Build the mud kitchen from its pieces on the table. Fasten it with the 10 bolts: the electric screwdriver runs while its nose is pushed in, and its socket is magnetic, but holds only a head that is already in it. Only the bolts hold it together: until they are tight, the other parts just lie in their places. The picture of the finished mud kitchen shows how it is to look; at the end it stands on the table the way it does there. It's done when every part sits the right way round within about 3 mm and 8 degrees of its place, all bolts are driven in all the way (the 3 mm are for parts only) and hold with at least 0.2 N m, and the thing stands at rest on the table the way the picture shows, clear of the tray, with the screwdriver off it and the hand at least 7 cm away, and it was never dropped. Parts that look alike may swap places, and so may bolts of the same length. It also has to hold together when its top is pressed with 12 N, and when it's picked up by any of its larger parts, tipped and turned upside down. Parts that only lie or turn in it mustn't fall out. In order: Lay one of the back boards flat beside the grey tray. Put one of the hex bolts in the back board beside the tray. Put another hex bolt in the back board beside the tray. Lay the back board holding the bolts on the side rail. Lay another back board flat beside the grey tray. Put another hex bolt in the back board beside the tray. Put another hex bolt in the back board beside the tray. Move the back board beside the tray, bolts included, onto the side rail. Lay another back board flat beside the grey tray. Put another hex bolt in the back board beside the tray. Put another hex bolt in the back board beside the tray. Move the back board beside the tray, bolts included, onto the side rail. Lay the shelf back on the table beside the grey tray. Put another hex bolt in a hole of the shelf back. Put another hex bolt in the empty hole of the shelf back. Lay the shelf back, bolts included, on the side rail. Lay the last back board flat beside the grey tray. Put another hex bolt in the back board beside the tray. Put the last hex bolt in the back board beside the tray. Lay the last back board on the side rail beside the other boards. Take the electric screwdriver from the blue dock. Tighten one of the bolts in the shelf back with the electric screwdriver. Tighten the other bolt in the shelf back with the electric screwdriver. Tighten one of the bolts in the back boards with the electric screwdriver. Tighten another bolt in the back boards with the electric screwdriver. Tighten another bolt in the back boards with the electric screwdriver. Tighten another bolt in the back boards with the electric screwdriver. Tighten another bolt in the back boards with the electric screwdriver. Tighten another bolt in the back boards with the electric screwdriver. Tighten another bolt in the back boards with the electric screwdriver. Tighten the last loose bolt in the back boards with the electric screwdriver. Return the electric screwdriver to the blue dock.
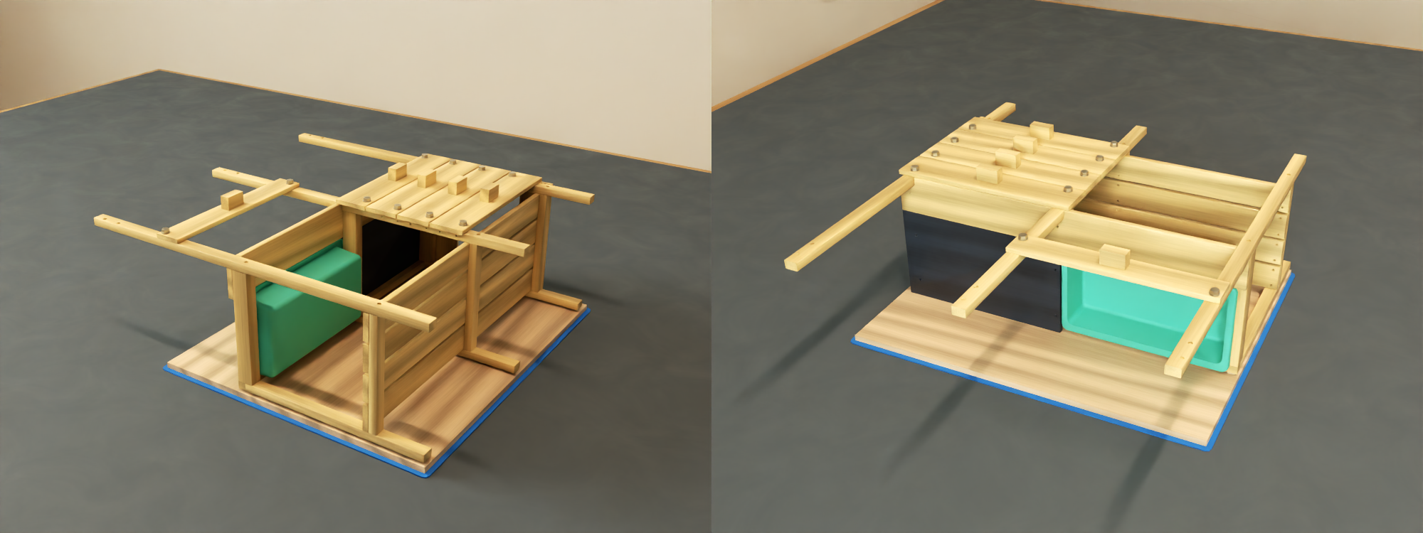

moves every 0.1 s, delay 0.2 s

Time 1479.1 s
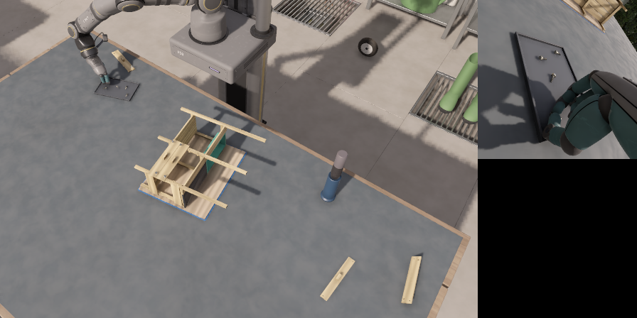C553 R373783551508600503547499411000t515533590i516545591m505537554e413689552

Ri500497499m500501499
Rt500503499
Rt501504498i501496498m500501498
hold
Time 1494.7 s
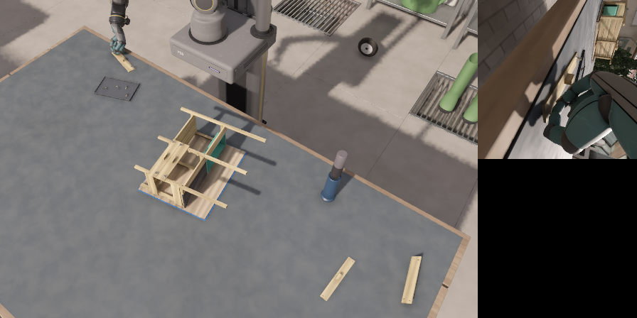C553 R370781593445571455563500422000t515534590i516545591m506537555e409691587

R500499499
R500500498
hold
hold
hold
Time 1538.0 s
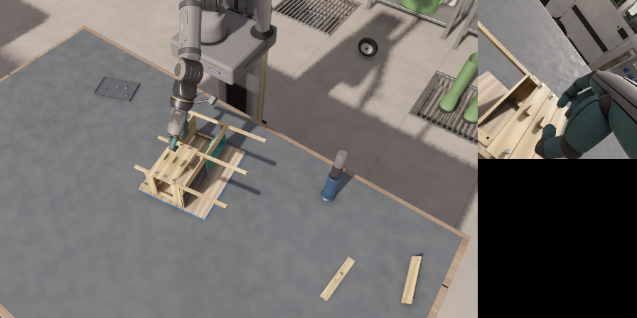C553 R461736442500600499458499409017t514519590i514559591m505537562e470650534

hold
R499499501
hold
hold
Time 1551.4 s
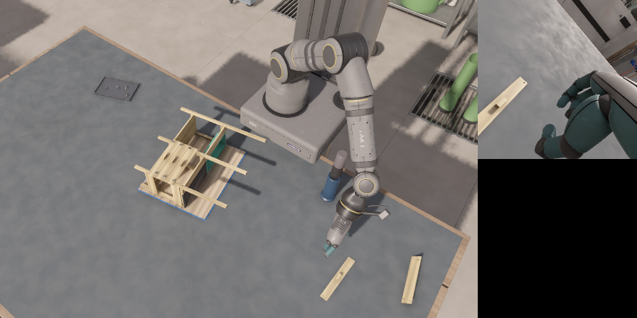C553 R568757372501600500437500422017t514519590i514559591m505537562e564657448

R509528482
R511535478
R512539477
R510537480
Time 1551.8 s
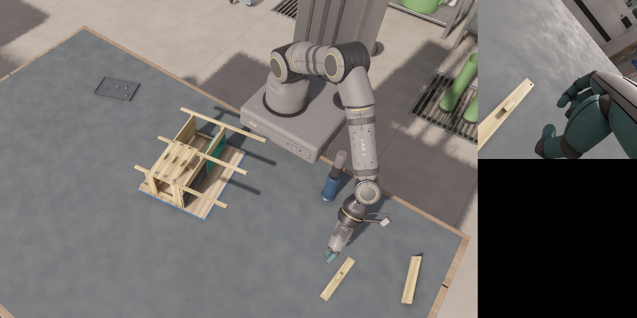C553 R570763368501600500437501423017t514519590i514559591m505537562e566663444

R507531486
R503523492
R501516496499500500500
R500511498
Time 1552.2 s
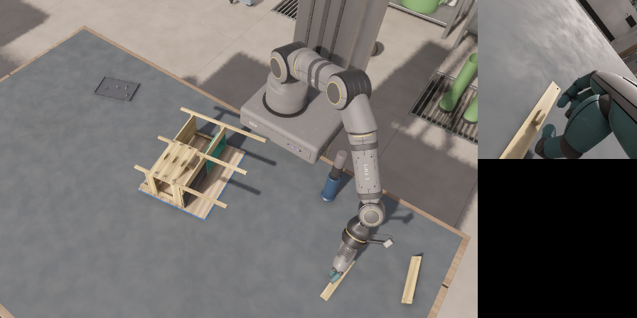C553 R574777361500600501437501423017t514519590i514559591m505537562e569677437

R500508500
R500505500
R500503501
R499502501
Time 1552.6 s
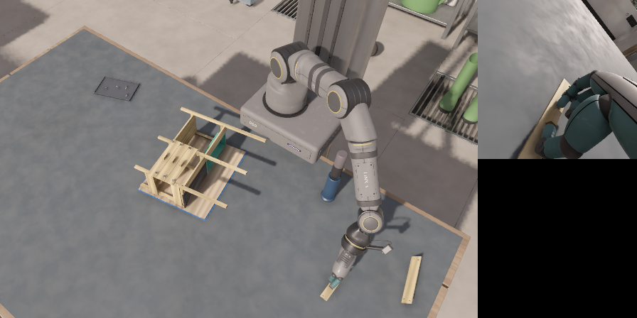C553 R575782360500600500437500423017t514519590i514559591m505537562e570682435

hold
R499502501i499501501
hold
hold
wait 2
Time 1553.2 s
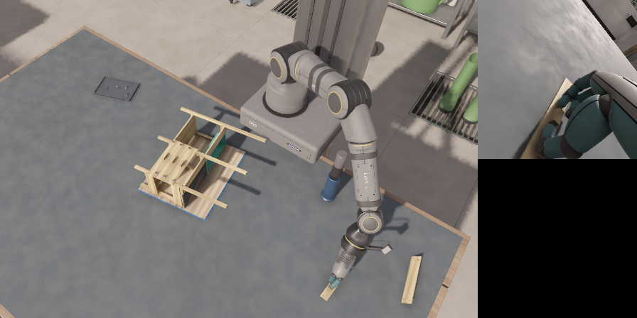C553 R575783360500600499437500422017t514519590i514559591m505537562e571682435

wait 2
Ri499501502
hold
Rt500502500i500499501
Ri500498500
Rt500505499i501496499m500500498
Rt500505499i501495499m500500497
hold
Rt500503500i500497500m500500497
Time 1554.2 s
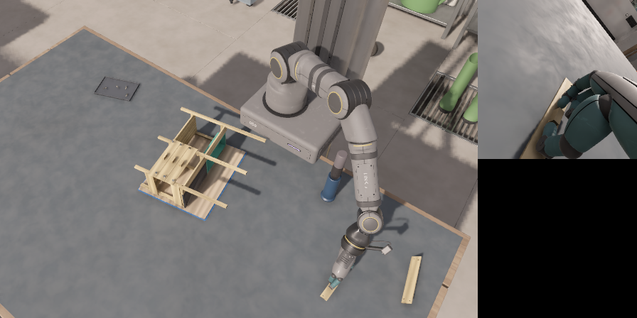C553 R575783360500600499437500423012t514522590i515557590m505537561e571682435

Rt500503500i500497500
Rt500503500m500500497
Rt500504500i500497500
Rt501504499m500500497
Rt501504499i501496499
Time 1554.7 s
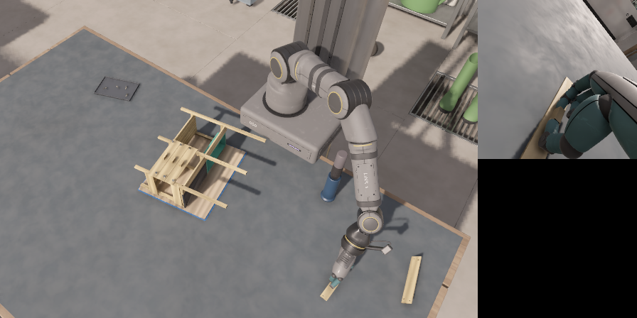C553 R575783360500600500437500422007t514525589i515553590m505537557e571683435

Rt501505499m500500498
Rm500501498
hold
hold
hold
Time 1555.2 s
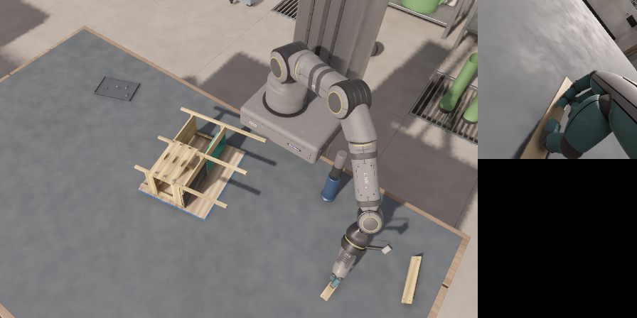C553 R575783360500600500437500422007t515526590i515552590m505537553e571682436

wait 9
R499499500
R498496499
R498490500
R499484501i500495498
R500476501
R500469500
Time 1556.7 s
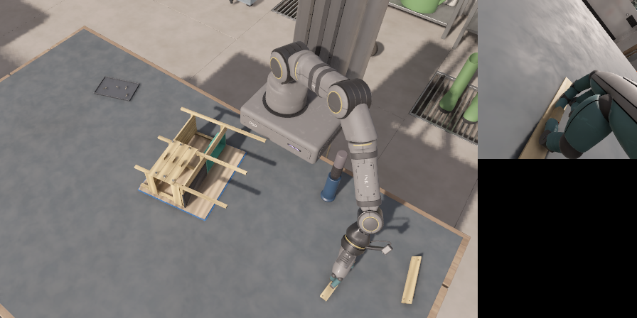C553 R575782360500600500437500423007t515526590i515553591m505538553e570681436

R500457500e489472508
R500447501
R499441501
R498441500
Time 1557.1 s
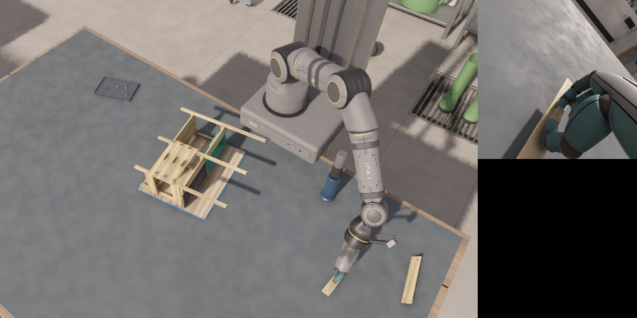C553 R575771360500600500437500423007t515526590i515553591m505538553e568674438

R498442500
R500443500
R501451501
R500462500
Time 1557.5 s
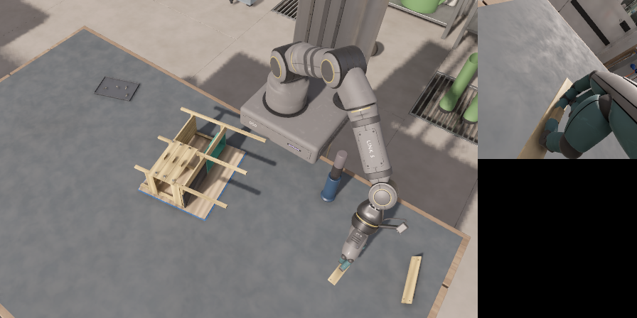C553 R575750360500600499437500422006t515526590i515552591m505538553e563662443

R499477500
hold
hold
hold
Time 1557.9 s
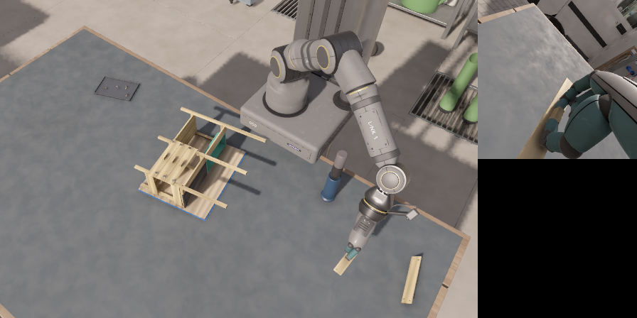C553 R575735360500600499437500422006t515526590i515552591m505538553e560656447

hold
hold
B499497500
B497490500
B495481500
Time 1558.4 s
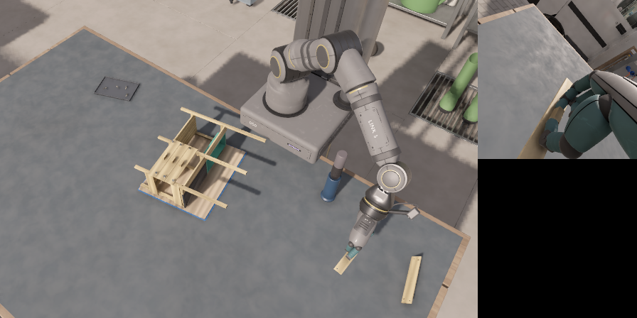C553 R575734360500600500437500422006t515526590i515552591m505538553e560656447

B492472500
B489463500
Rt500505498 B487455500
B486449500
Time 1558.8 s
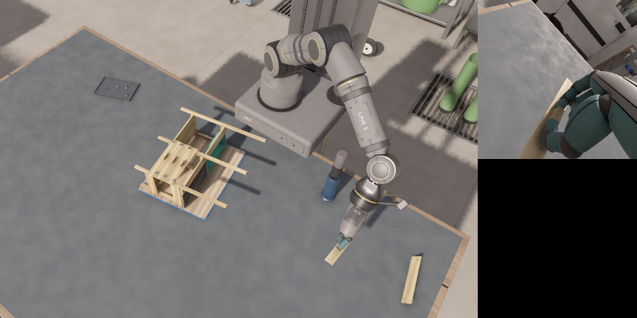C553 R569734367500600500437500422006t515526590i515552591m505538553e556656453

R499499500 B484443500
B482438500
B481434500
B481433500
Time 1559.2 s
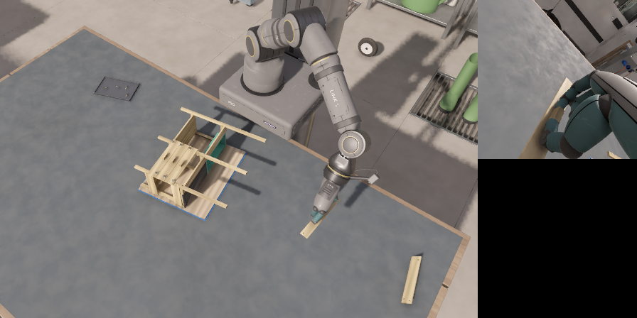C553 R557734383500600500437500423006t515526590i515552591m505538553e542656471

B481432500
B481432500
B481434500
B482437500
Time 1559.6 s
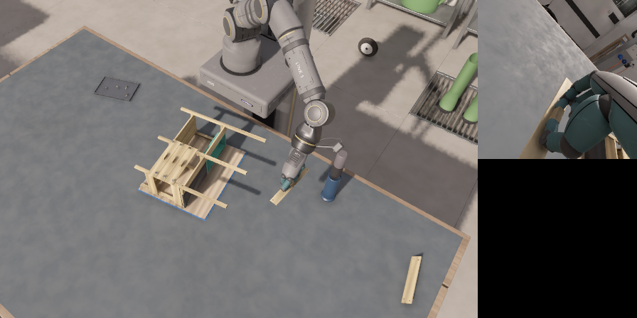C553 R536734409500600500437500423006t514526590i515552591m505538553e524656494

B483441500
B485447500
B487454500
B489461500
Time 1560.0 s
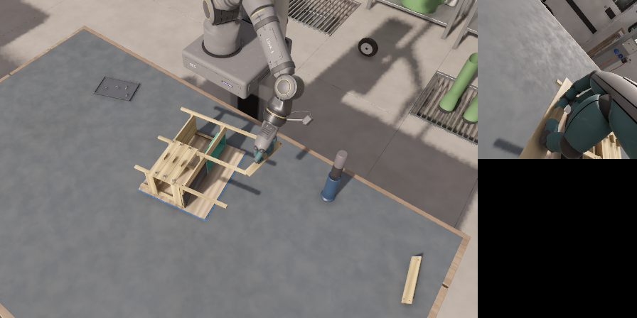C553 R521734428500600500437500422006t514526590i515552591m505538553e506656515

B491469500
B493478500
B496487500
hold
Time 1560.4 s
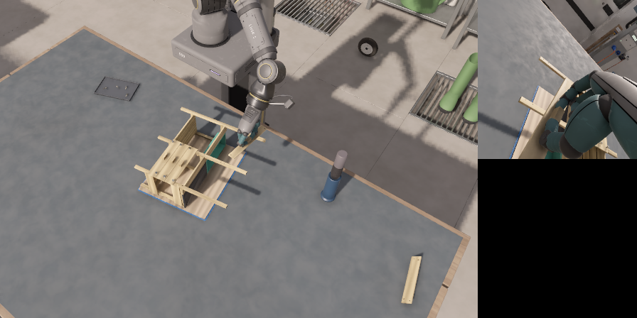C553 R509734443500600500437500422006t514526590i515552591m505538553e495656529

hold
hold
hold
hold
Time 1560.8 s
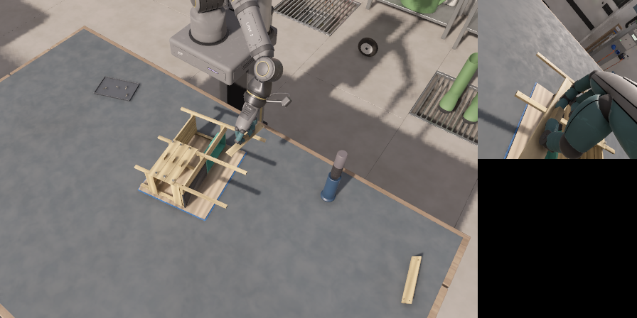C553 R508734445500600500437500422006t514526590i515552591m505538553e493656532

hold
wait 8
R498500500
R492501498
R483502495500499500500
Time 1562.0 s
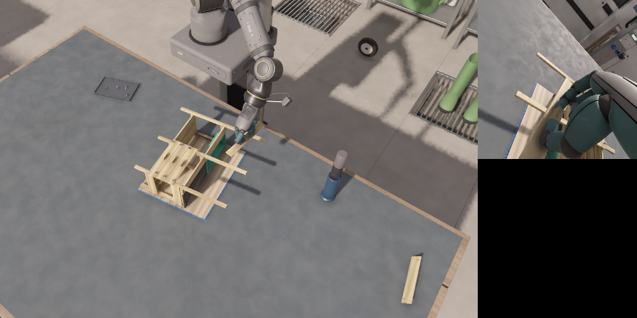C553 R508734445500600500437500423006t514526590i515552591m505538553e493656532

R470505491501497500500
R460508488501496500500
R453509489501496499500
R451508492500496499500
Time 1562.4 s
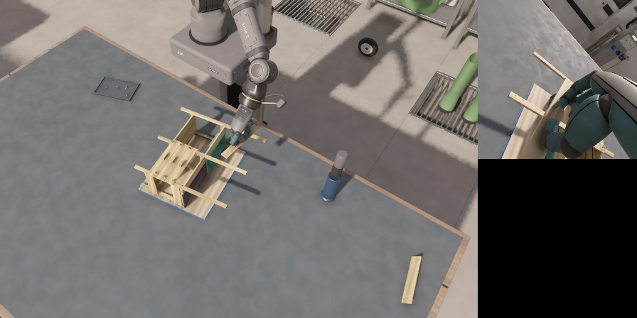C553 R503735443500600500438500422006t514526590i515552591m505538553e491656531

R450506496500495500500
R450506498500495500500
R449505501500495500500
R448503503500496500500
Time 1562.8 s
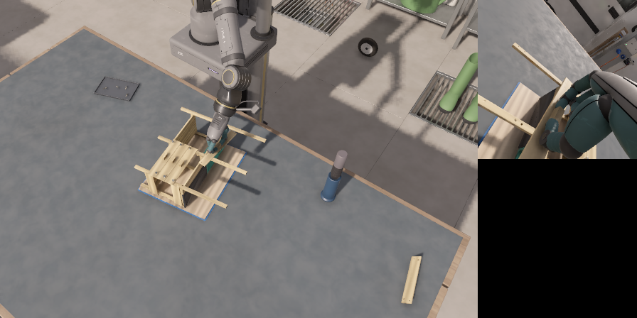C553 R488738439501600501442501419006t514526590i515552591m505538553e484656529

R449502505500495500500
R451502507499495500500
R452502508499495501500t500504498
R452502509499496501500
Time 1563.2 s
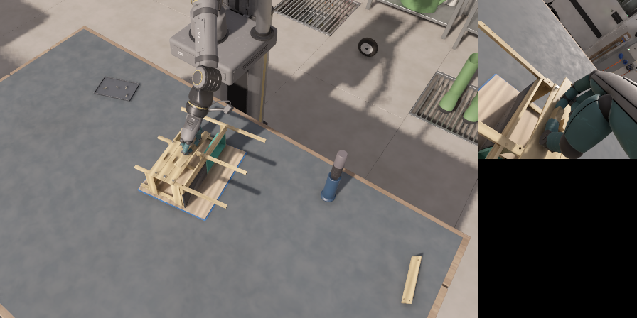C553 R467740439500600501448501415006t514526590i515552591m505538553e476654530

R452501513499496501500
R453500518498496502500
R454501523498495503500
R454503525498495503500
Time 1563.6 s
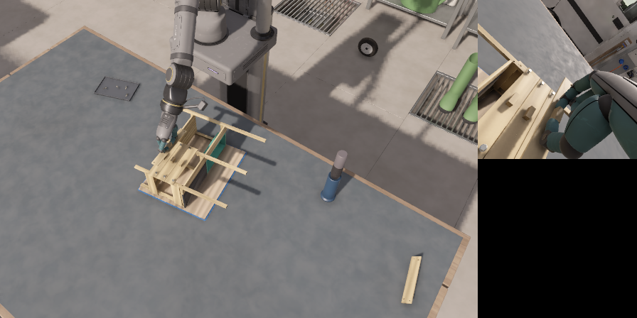C553 R452741441499600500452500412006t514526590i515552591m505538553e468653532

R457510528498495502500
R463517530498494502500
R469525532498494501500
R473531533499493500500
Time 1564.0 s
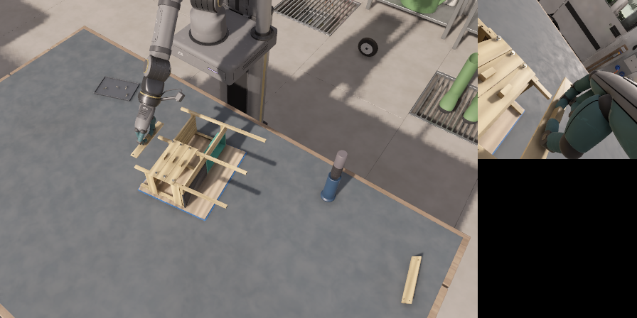C553 R433742450496600497458495409006t514526590i515552591m505538553e461650536

R478532534500493500500
R482530535501491500500
R484527537501490499500e481505505
R482525540501488499500
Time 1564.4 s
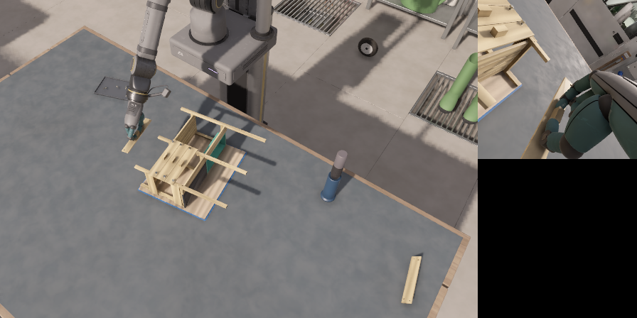C553 R422753462495600495466493406006t514526590i515552591m505538553e455651537

R481522543502487499500
R481518547502487499500
R481516549502486499500
R481514550502486499500
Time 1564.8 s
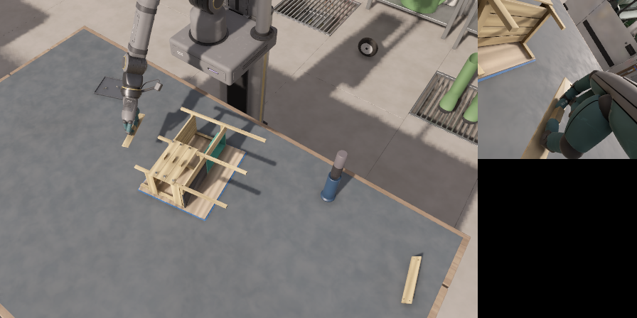C553 R415762476496600495480495402006t514526590i515552591m505538553e447653540

R481512549502485499500
R481510548502486499500
R482508549501485499500
R482506550501485499500
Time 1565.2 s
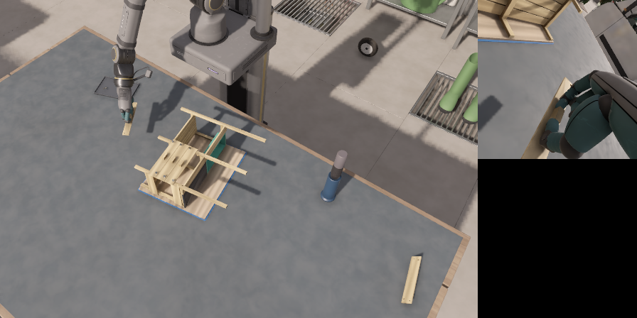C553 R408767493498600497498497400006t514526590i515552591m505538553e439654545

R482504552501485499500
R483503552502485499500
R482502552502485499500
R482502551502485499500i501495498
